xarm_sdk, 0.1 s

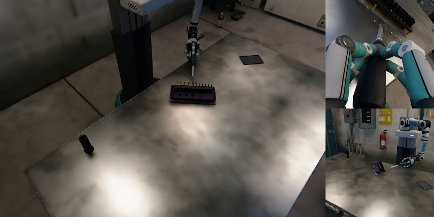R 403 116 66, 62 -73 -29, -78 -54 -30, 26, tips 0 -22 143, 14 -5 143, 4 17 142, -18 15 144, -25 -12 145. Base. Camera 1103 -917 973, -45 46 -76, 73 69 -1
arm.set_servo_cartesian([402.7, 115.9, 65.6, -134.1, -65.2, -98.3])
arm.set_gripper_position(140)
arm.move_thumb(0.0, -22.0, 143.0)
arm.move_index(14.4, -4.9, 142.7)
arm.move_middle(4.1, 16.7, 141.8)
arm.move_ring(-18.4, 15.1, 144.4)
arm.move_little(-24.5, -11.7, 145.0)
base.move(0.0, 0.0, 0.0)

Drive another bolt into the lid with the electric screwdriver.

arm.set_servo_cartesian([403.7, 110.8, 57.0, -134.4, -66.1, -97.4])
arm.set_gripper_position(58)
arm.move_thumb(0.0, 1.6, 127.6)
arm.move_index(-17.3, 4.7, 115.8)
arm.move_middle(-10.6, -12.1, 116.6)
arm.move_ring(5.1, -15.6, 115.4)
arm.move_little(12.6, 4.8, 115.9)
